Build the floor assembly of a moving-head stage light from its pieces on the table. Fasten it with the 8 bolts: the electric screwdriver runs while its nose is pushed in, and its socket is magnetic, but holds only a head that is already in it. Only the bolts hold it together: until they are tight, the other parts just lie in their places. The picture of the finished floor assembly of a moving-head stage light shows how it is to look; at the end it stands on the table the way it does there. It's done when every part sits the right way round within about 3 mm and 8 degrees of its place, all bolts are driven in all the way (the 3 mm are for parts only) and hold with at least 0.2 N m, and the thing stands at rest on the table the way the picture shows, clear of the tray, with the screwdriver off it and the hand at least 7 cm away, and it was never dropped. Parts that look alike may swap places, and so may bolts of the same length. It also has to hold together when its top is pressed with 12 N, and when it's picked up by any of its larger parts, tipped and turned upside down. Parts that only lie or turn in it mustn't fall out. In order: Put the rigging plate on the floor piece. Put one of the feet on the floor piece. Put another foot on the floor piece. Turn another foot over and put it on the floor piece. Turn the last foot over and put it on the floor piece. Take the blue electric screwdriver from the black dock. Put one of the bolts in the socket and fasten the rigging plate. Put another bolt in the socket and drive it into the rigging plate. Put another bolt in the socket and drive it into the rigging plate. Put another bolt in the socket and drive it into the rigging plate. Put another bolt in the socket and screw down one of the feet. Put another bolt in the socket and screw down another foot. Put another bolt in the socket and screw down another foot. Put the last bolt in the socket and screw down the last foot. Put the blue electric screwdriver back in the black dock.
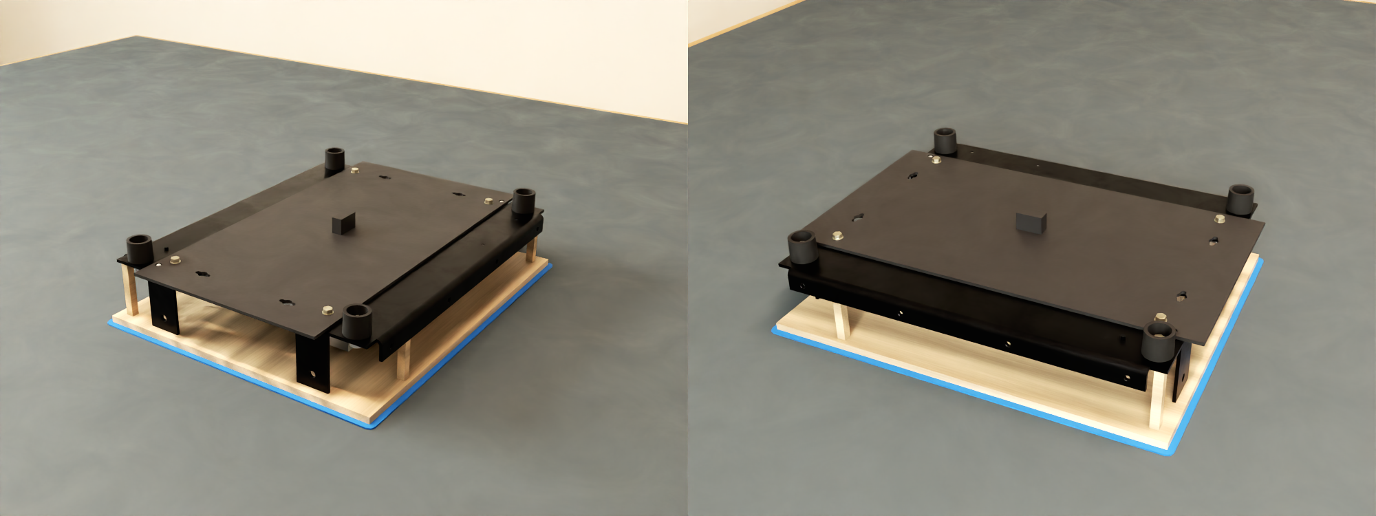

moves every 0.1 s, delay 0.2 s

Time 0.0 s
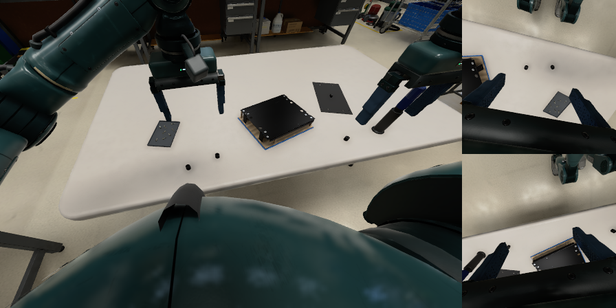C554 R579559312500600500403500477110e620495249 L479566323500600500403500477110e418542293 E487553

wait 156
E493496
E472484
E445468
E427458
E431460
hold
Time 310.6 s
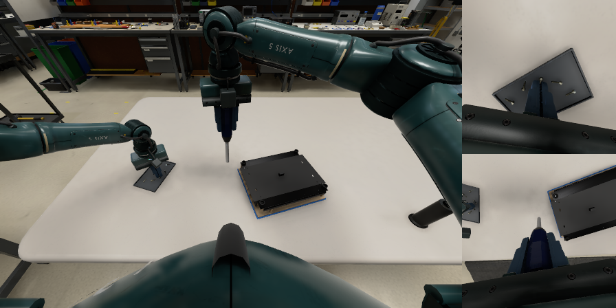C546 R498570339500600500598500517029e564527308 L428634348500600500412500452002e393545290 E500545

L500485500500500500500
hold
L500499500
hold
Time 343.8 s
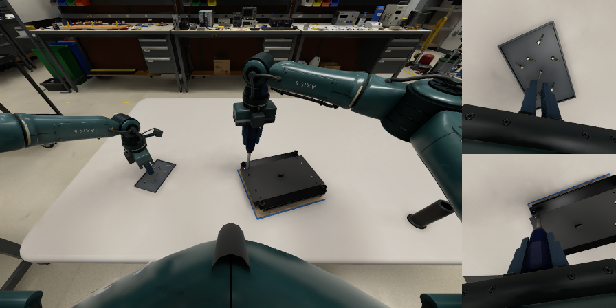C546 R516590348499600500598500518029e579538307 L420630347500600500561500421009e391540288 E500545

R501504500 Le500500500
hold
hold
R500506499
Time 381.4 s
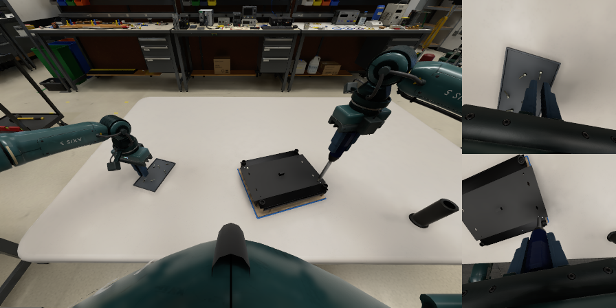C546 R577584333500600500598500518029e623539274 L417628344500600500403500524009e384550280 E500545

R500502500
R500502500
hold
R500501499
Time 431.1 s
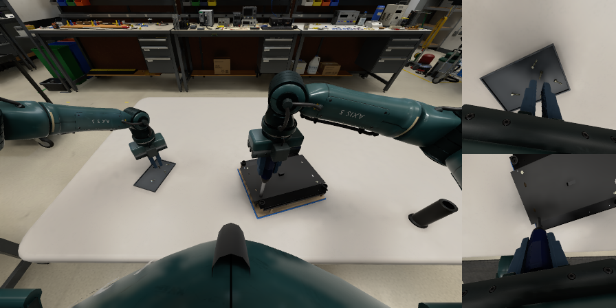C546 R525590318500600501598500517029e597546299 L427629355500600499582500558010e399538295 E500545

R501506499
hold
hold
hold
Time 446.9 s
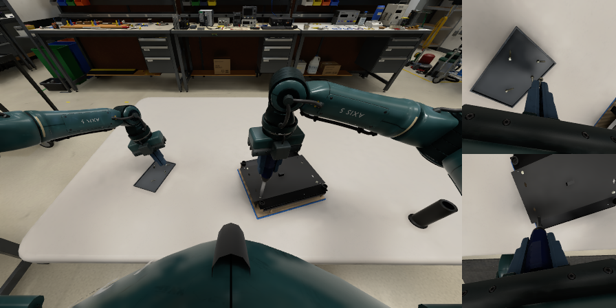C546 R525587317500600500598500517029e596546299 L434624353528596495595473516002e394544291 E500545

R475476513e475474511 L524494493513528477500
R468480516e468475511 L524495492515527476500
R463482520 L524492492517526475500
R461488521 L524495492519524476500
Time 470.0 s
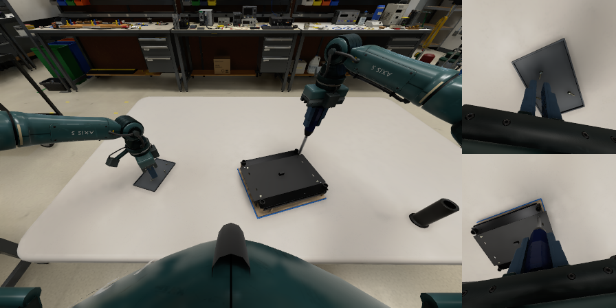C546 R568584363500600500598500518029e602538296 L427628343500600500441500581010e390537287 E500545

R500502500
R500502500
R500501499
R500502499
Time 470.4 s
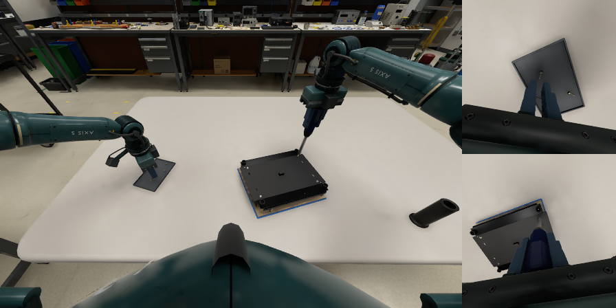C546 R568585363500600500598500518029e602538296 L427628343500600500441500581010e390537287 E500545

R500502500
R500502500
R500502500
R500502500
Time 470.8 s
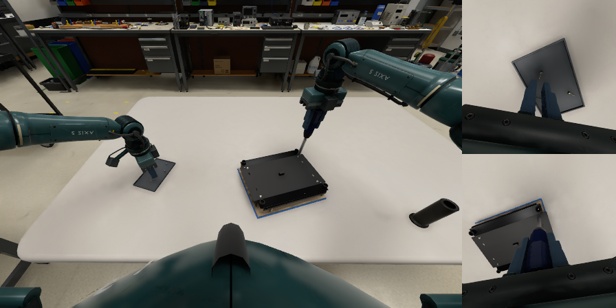C546 R568586363500600500598500517029e602539296 L427628343500600500441500581010e390537287 E500545

R500502500
R500502500
hold
R500499500
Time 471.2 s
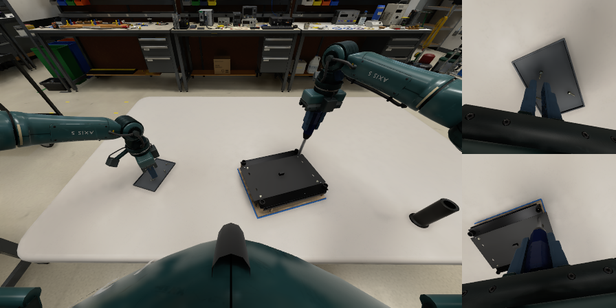C546 R568587363500600500598500517029e602539296 L427628343500600500441500581010e390537287 E500545

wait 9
R499501500
R499504500
R500507500
R500508500
hold
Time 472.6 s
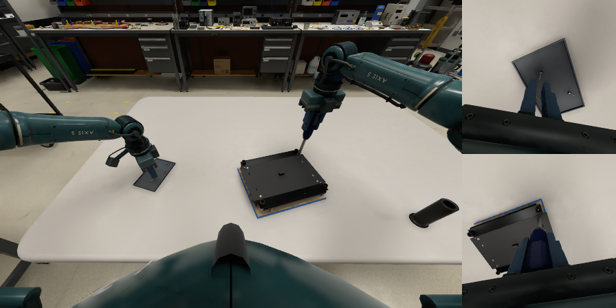C546 R568588363500600500598500517029e602540296 L427628343500600500441500581010e390537287 E500545

hold
R500506500
R500507500
hold
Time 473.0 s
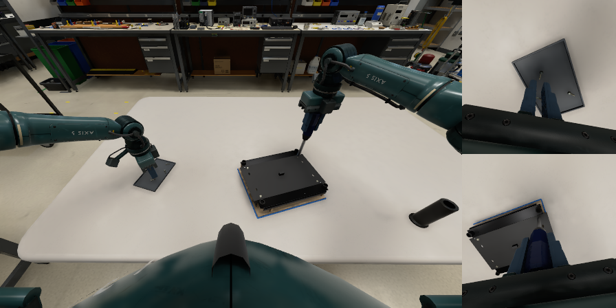C546 R568588363500600500598500517029e602540296 L427628343500600500441500581010e390537288 E500545

R500507500
hold
hold
R500507500
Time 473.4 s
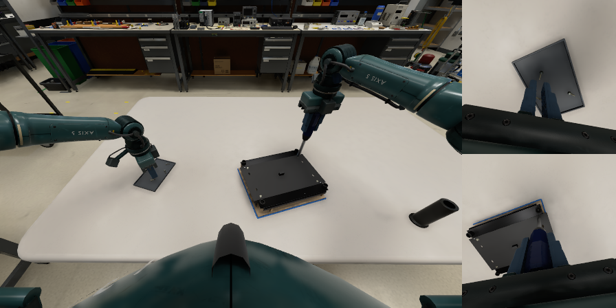C546 R568589363500600500598500517029e602540296 L427628343500600500441500581010e390537288 E500545

hold
R500508500
hold
hold
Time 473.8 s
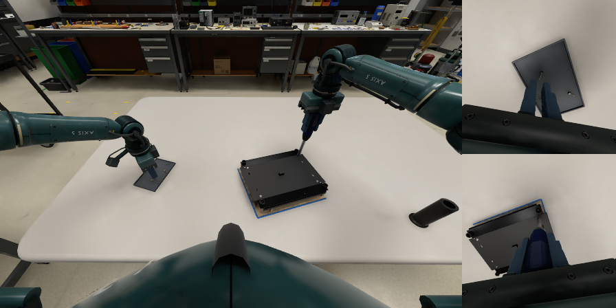C546 R568589363500600500598500517029e602540296 L427628343500600500441500581010e390537288 E500545

hold
R500507500
hold
R500507500
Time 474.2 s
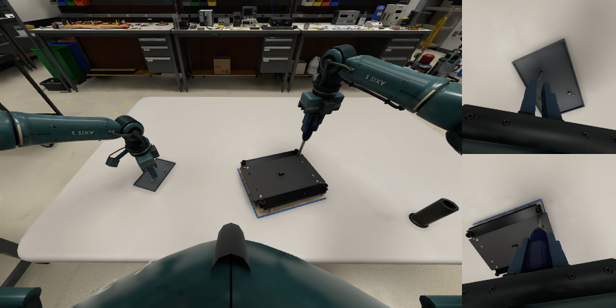C546 R568589363500600501598499517029e602540296 L427628343500600500441500581010e390537288 E500545

hold
R500508500
hold
hold
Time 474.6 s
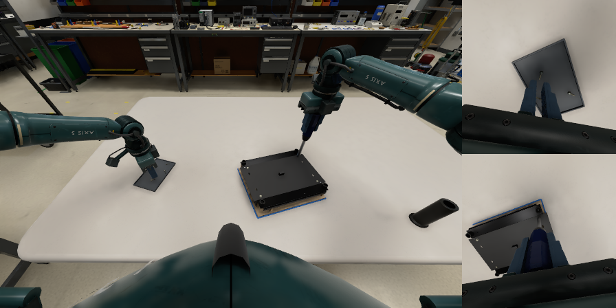C546 R568589363500600501598499517029e602540296 L427628343500600500441500581010e390537288 E500545

hold
hold
hold
hold
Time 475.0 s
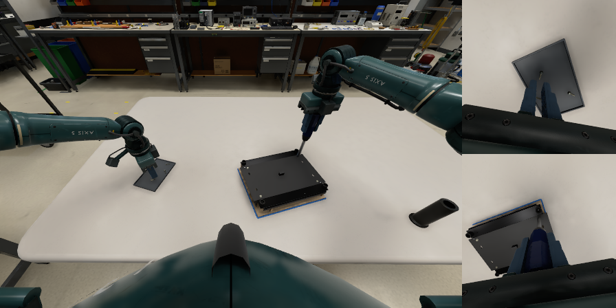C546 R568589363500600501598499517029e602540296 L427628343500600500441500581010e390537288 E500545

hold
hold
R500508500
hold
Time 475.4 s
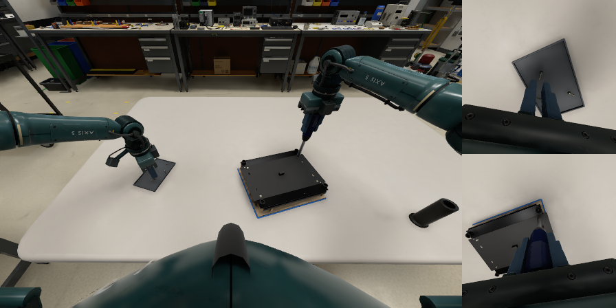C546 R568589363500600501598499517029e602540296 L427628343500600500441500581010e390537288 E500545

hold
hold
hold
Re499519500
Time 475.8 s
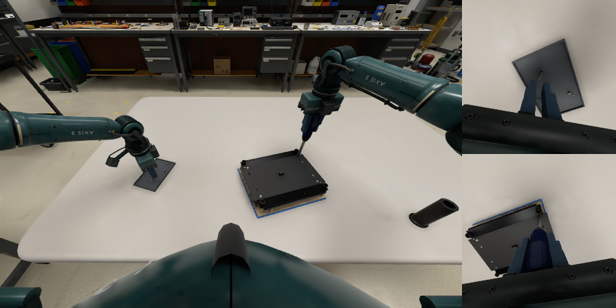C546 R568589363500600501598499517029e602540296 L427628343500600500441500581010e390537288 E500545

Le500500500
Re500510499
Le501496501
Re501505499
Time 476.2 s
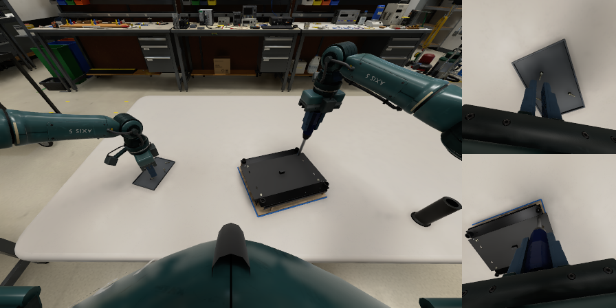C546 R568588363501600500598499517029e602542296 L427627343500600500441500581010e390536287 E500545

R500508500
R500507500
hold
R500508500
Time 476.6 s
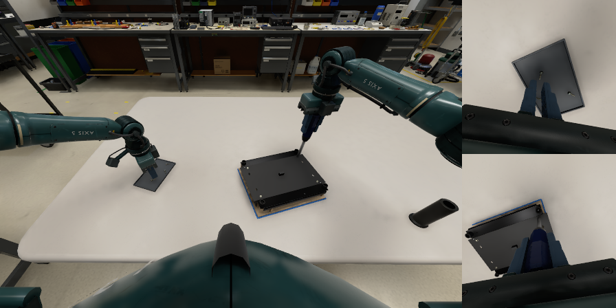C546 R568590363500600500598500517029e602545296 L427628343500600500441500581010e390537288 E500545

hold
hold
hold
hold
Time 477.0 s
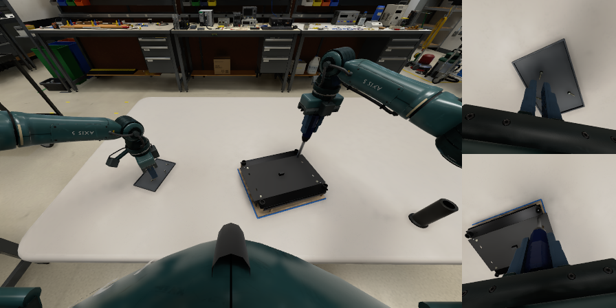C546 R568590363500600501598500517029e602545296 L427628343500600500441500581010e390537288 E500545

hold
hold
hold
hold
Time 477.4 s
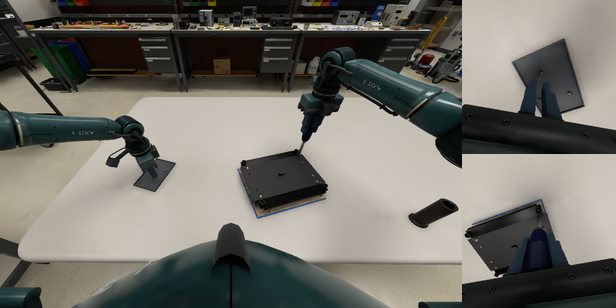C546 R568590363500600501598500518029e602545296 L427628343500600500441500581010e390537288 E500545

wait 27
L500502500
L500504500500501500500
L499506500
L499506500500501500500
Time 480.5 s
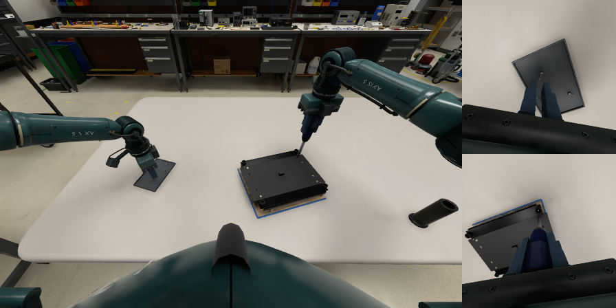C546 R568590363500600501598500517029e602545296 L427629343500600500441500581010e390537288 E500545

L500505500
L500505500500501500500
L499505500
L499506500499501500500
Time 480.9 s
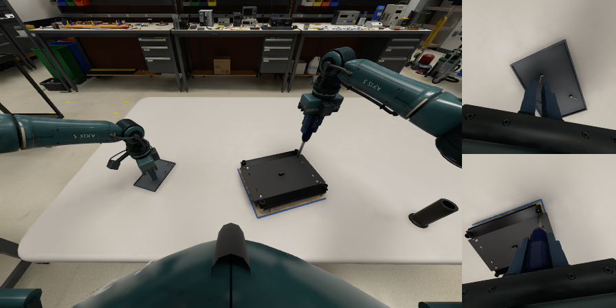C546 R568590363500600501598500517029e602545296 L427631343500600500442500582010e390538288 E500545

L500506500
L501506501500501500500
L500505501
L500504501
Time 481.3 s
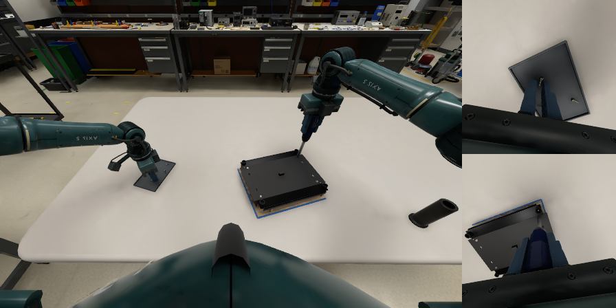C546 R568590363500600501598500517029e602545296 L427633343500600500443501582010e391540288 E500545

L500504501
L501504500
L500500500
hold
hold
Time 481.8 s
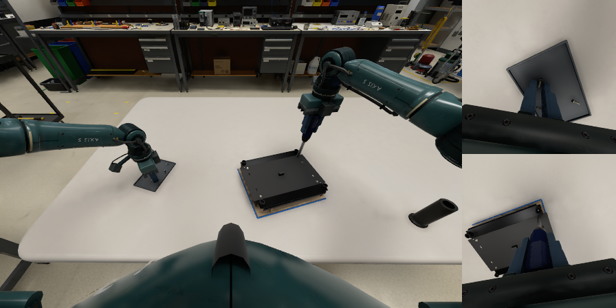C546 R568590363500600501598500517029e602545297 L426635343500600500444500583010e391540289 E500545

L501501501
hold
hold
hold
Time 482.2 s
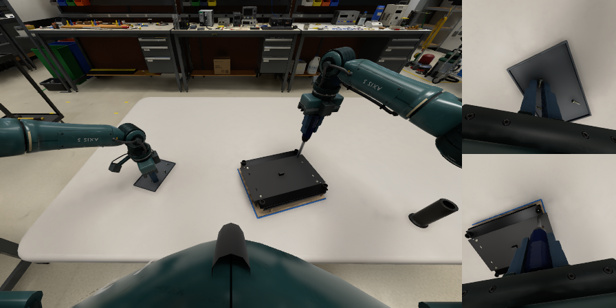C546 R568590363500600501598500517029e602545296 L427635343500600500444500583010e391540288 E500545

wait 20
L500500500500500500497
hold
L500501501500500500497
hold
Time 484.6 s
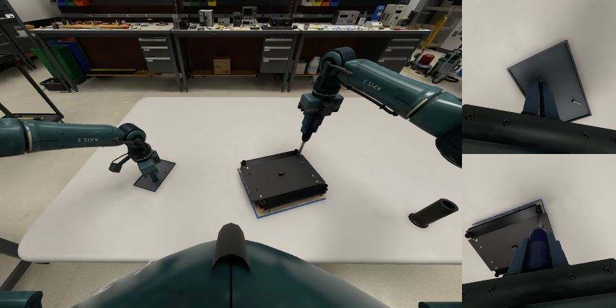C546 R568590363500600501598500517029e602545296 L427634343500600500444500583005e391540288 E500545

hold
L500498500
L500494500
L500489501500500500509
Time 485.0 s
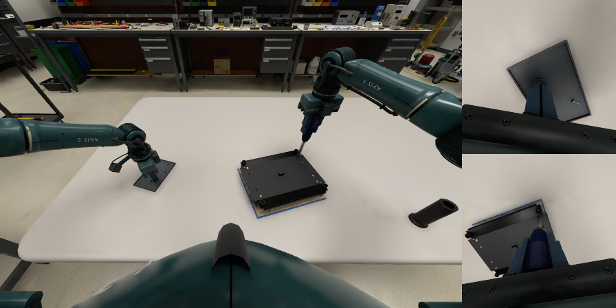C546 R568590363500600501598500517029e602545296 L427634343500600500444500583002e391540288 E500545

L500484501
L500487500
R500508500 L500494500
hold
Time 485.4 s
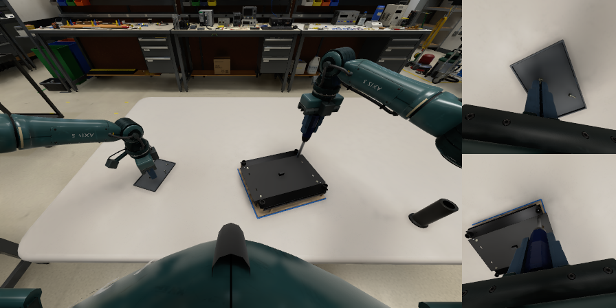C546 R568590363500600501598500517029e602545296 L426629343501600500444500583002e390538287 E500545

hold
hold
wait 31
R500507500 L502500501500503499500
R500506500 L503499501499507497500
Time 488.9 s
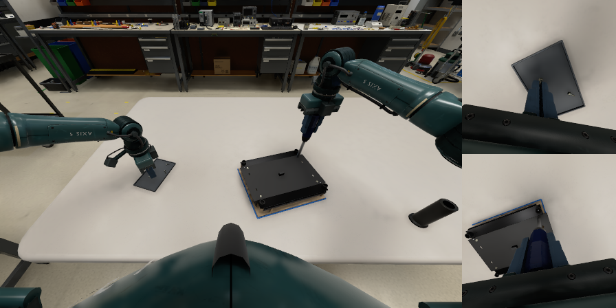C546 R568590363500600501598500517029e602545296 L426628343500600500444500583002e389537287 E500545

R500504500 L505497500499514494500
R500501500 L507494499500521492500
R500496500 L510493499501528489500
R499491500 L513492499502533487500
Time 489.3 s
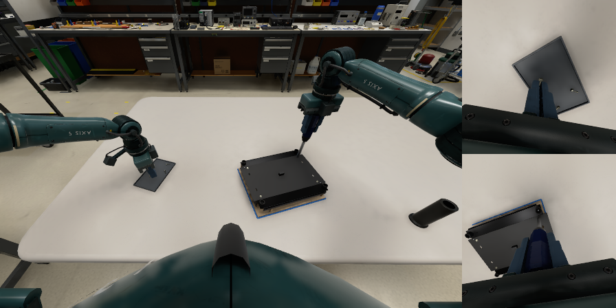C546 R568590363500600500598500517029e602545296 L428628342505600499453503588002e389538286 E500545

R496484499 L514493499504535486500
R490476497 L515493499506536485500
R481476495 L515495499508535484500
R473477494 L516495499509535484500
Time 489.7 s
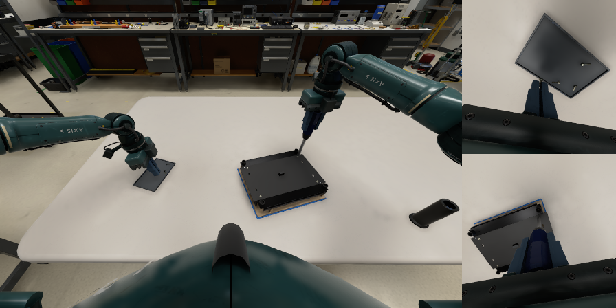C546 R567586363500600500598500517029e601543296 L433624341522598496498504600002e386541283 E500545

R466480492 L516495499511534484500
R461484490 L516495499513533483500
R458488488e484487508 L516496499515532483500
R456489488 L516496499517531483500e501511499
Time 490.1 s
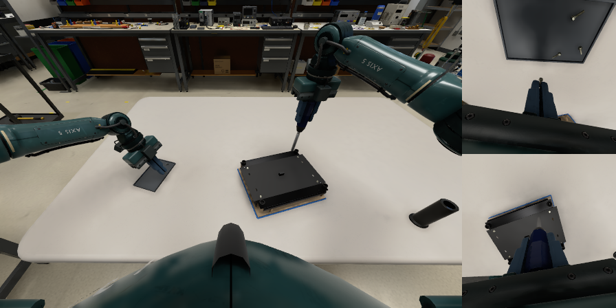C546 R557577360500600500598500517029e597539299 L440621341541591492547486587002e385546282 E500545

R455491487 L517496499519531483500
R456493488 L517496499520529482500
R455495488499500501500 L517498499521528482500
R455493488e474489508 L516496500522527482500
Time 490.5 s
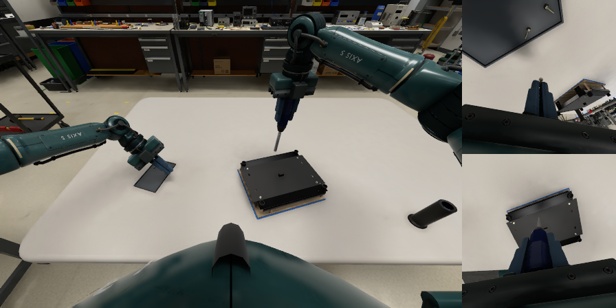C546 R538573355500600500598500517029e590535303 L446621340559580490572453551002e385553281 E500545

R455495488 L516496499524526482500
R456496488 L515496498525524482500
R455497488 L516497499526522481500
R456498488 L516497499527520481500
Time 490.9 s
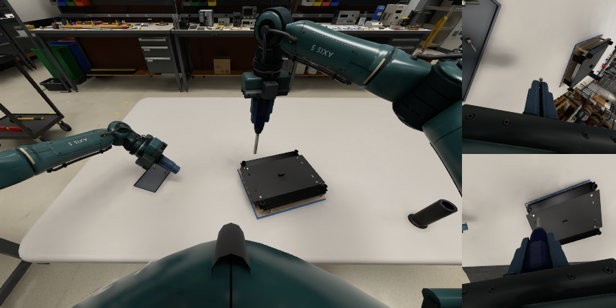C546 R519571349500600500598500517029e578532306 L453619340574566487567426502002e387560281 E500545

R457501488 L515496499528519481500
R456503488 L515496499530518481500
R461505490 L515497499530516481500
R466506491 L515496498531514481500
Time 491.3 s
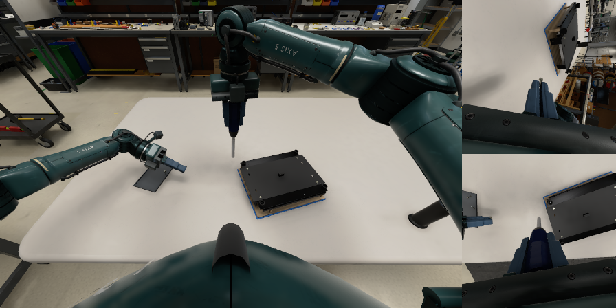C546 R500571344500600499598500517029e564531309 L459618340586549486538420453002e389568280 E500545

R475506494 L515496499531512481500e509518500
R484504496 L515497499532511480500
R492502498 L515497500532509480500
L514496499530506482500
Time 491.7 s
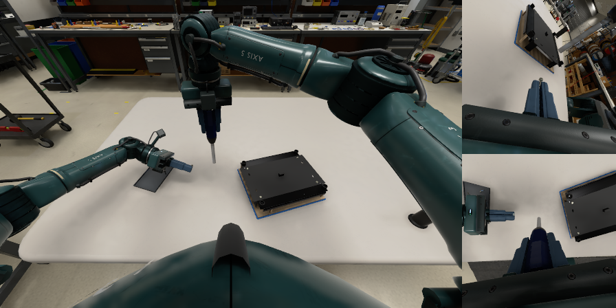C546 R486573340500600499598500517029e552531309 L466616339594530485504445417002e393576280 E500545

L514497498526504485500
L514498499520503488500
L514499499512502492500
L514499499506501497500
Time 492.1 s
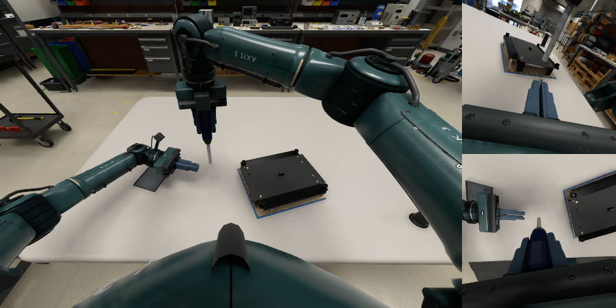C546 R483573340499600500598501517029e550531308 L472614339598512484486487402002e399583279 E500545

L514500499
L513500499
L512501498
L511501499
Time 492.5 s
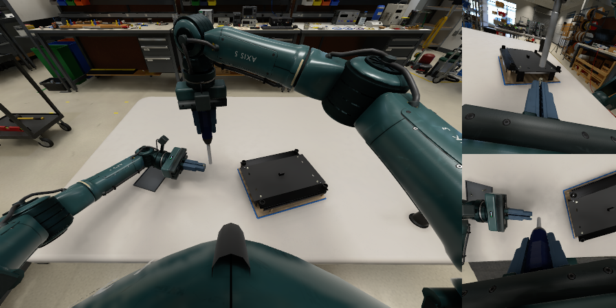C546 R484573340499600499598501517029e550531308 L478614339598507483483500401002e403586280 E500545

L508500499
L505500499
R499499500
L501501500
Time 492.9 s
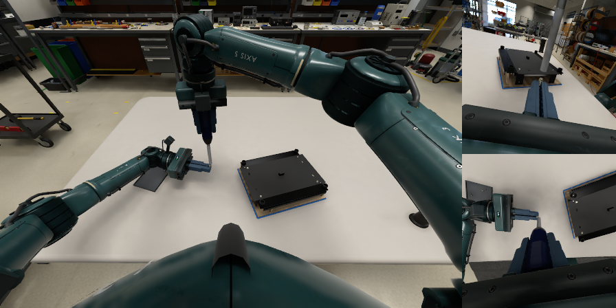C546 R484573340499600499598501517029e550531308 L483614339598507483483500401002e404587280 E500545

hold
L500500500
hold
hold
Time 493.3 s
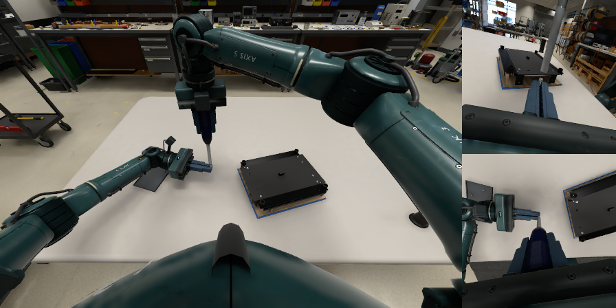C546 R483573340499600499598501517029e550531308 L483614339598507483483500401002e404587281 E500545

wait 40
R500501500
R500505501
R501508501
R501508501 L500499500
R500505501
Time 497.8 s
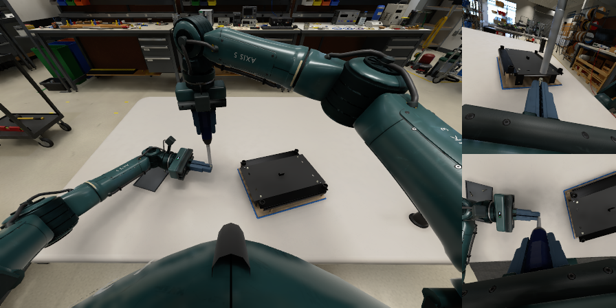C546 R483574340499600500598501517029e550531308 L483614339598507483483500401002e404587281 E500545

R500502501
R499501501
R498501500
R498501498
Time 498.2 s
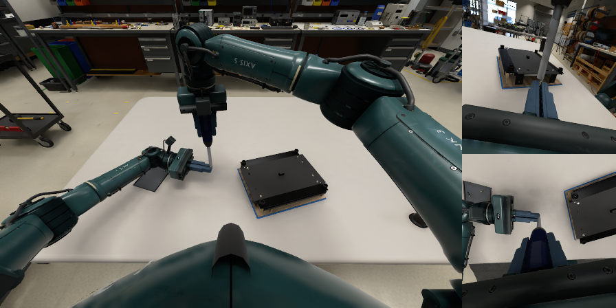C546 R483576340499600499598501517029e550533309 L483614339598508484484500401002e404587280 E500545

R499501496
R501501496
R502501498
R502501500
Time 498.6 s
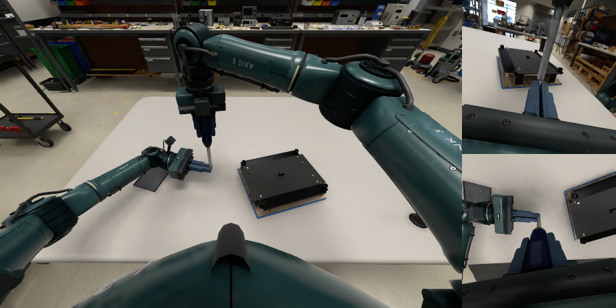C546 R483576340500600500598500517029e550532309 L483614339598508483483500401002e404587280 E500545

R502501501
R502501502
R500501503 L500499500500500499500
R499503502
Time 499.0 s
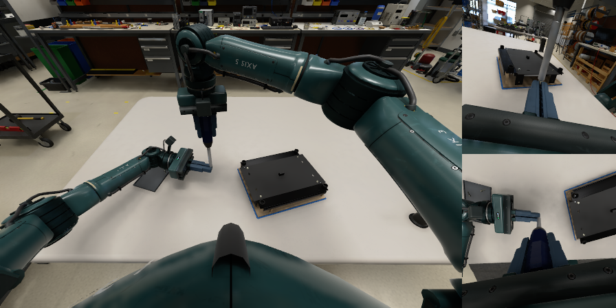C546 R484576340499600500598501517029e551533309 L483614339598508483483500401002e404587281 E500545

R499507500
R500508499
R500506499
L500498500500500499509
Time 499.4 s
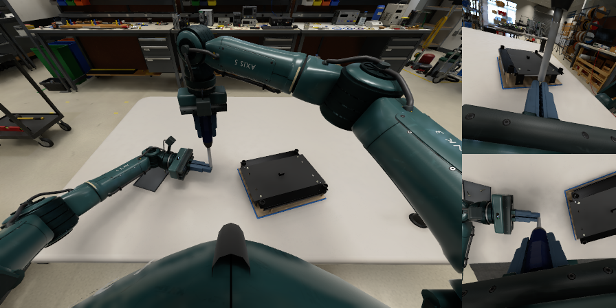C546 R483577340499600499598501518029e550533309 L483614339598507484484500401002e405587281 E500545

R500503499
hold
R501503500
hold
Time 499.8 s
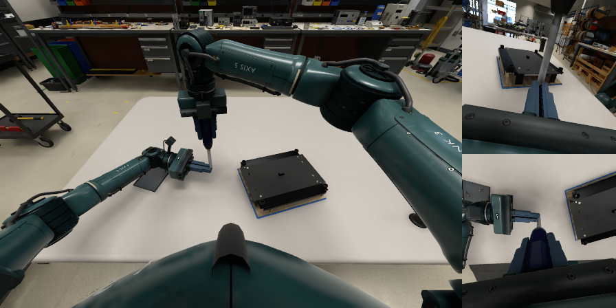C546 R483578340499600499598501518029e551534309 L483615339598508483483500401003e405587281 E500545

R500503501
R500500501
R500499500500500500500 L500500500500500500500
hold
